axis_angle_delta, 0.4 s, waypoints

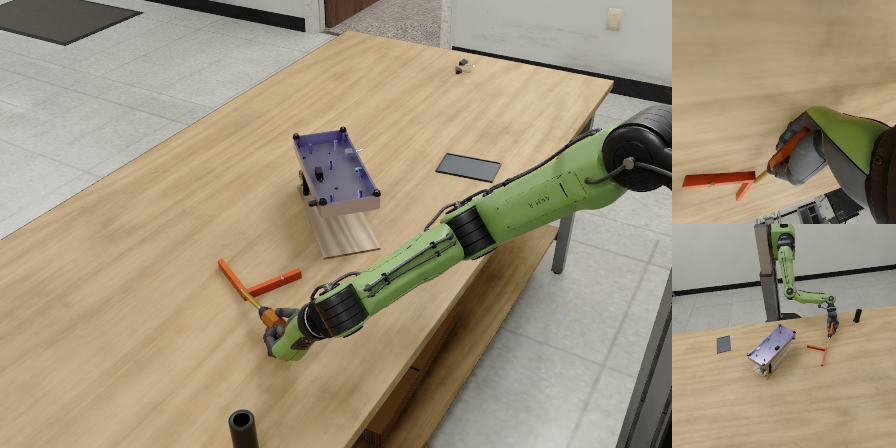R 391 -634 46, -24 -95 -22, 53 6 -84, 20, tips 15 30 124, 24 63 125, 6 67 125, -10 43 56. Base. Camera 964 127 937, -57 -59 -58, -70 71 -4

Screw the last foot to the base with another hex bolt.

position: 0.0 0.0 0.3; rotation: -0.15 -0.94 -0.29 2.4; gripper: 0.5; thumb: 0.1 2.8 -1.1; index: -0.3 -1.2 -0.4; middle: -0.1 -1.8 -0.8
base: 0.0 0.0 0.0
